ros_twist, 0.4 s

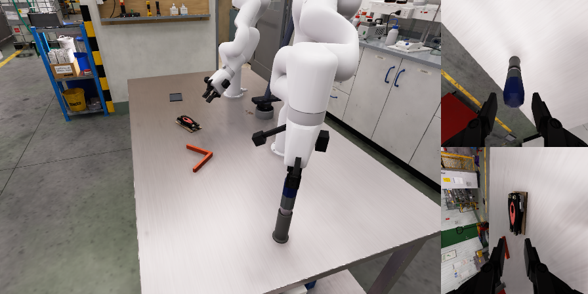R 295 -76 123, 74 33 -58, -54 -23 -81, 30. L 303 725 246, 0 1 -100, -57 -82 -1, 54. Camera 621 1123 645, -26 -79 -56, -95 31 0

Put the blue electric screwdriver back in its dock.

right_twist: {linear: {x: 0.000, y: 0.000, z: 0.000}, angular: {x: 0.00, y: 0.00, z: 0.00}}
right_gripper: {position: 0.030}
left_twist: {linear: {x: 0.001, y: -0.001, z: 0.095}, angular: {x: 0.00, y: 0.00, z: 0.00}}
left_gripper: {position: 0.054}
